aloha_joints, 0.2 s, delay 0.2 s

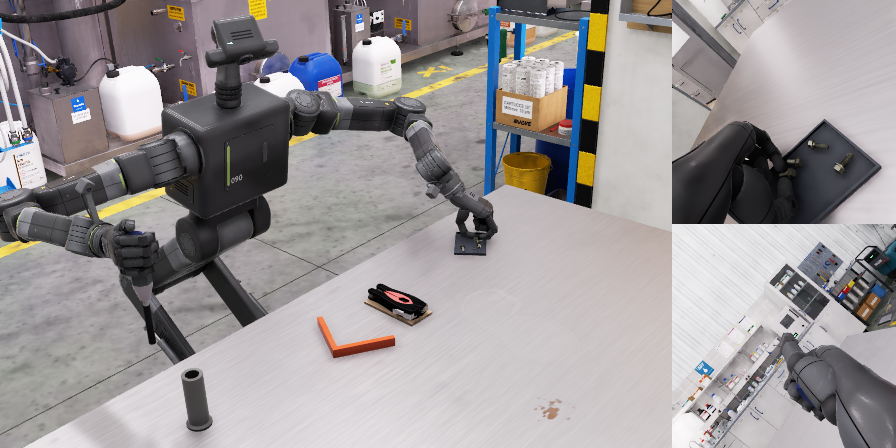R joints -60 71 77 113 142 2 31, 490 -495 343, 77 63 9, 62 -77 15, 0, tips 54 100 78, 22 45 81, 5 43 80, -11 42 79, -29 51 80. L joints 65 68 -68 111 36 -71 75, 530 373 -1, 6 3 -100, -90 -42 -7, 1, tips 17 -35 105, 18 -59 106, 7 -43 69, -10 -40 61, -21 -39 56. Torso joints 179. Base. Camera 1614 -1186 973, -64 63 -44, 72 70 -5
[1.135, 1.191, -1.178, 1.937, 0.623, -1.233, 1.300, 0.01, 0.017, -0.035, 0.105, 0.018, -0.059, 0.106, 0.007, -0.043, 0.069, -0.010, -0.040, 0.061, -0.021, -0.039, 0.056, -1.050, 1.242, 1.341, 1.967, 2.471, 0.042, 0.532, 0.00, 0.054, 0.100, 0.078, 0.022, 0.045, 0.081, 0.005, 0.043, 0.080, -0.011, 0.042, 0.079, -0.029, 0.051, 0.080, 0.179, 0.000, 0.000, 0.000]

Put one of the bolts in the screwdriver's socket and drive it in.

[1.126, 1.190, -1.181, 1.933, 0.614, -1.225, 1.306, 0.00, 0.017, -0.036, 0.105, 0.019, -0.057, 0.106, 0.007, -0.044, 0.067, -0.011, -0.042, 0.059, -0.021, -0.040, 0.055, -1.069, 1.243, 1.358, 1.965, 2.473, 0.040, 0.530, 0.00, 0.055, 0.100, 0.078, 0.022, 0.045, 0.078, 0.005, 0.044, 0.076, -0.011, 0.042, 0.076, -0.029, 0.050, 0.079, 0.179, 0.000, 0.000, 0.000]
